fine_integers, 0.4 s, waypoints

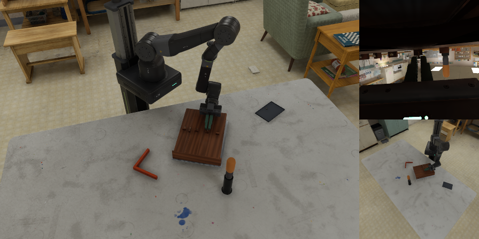R 498 -34 90, 49 -80 -35, 85 52 0, 6. Base. Camera 1118 -838 1172, -50 49 -71, 72 69 -3
49819,-3378,8965,9722,17333,-6737,600,0,0,0

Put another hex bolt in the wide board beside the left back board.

49818,-3404,8283,9704,17229,-6810,0,12,13,0
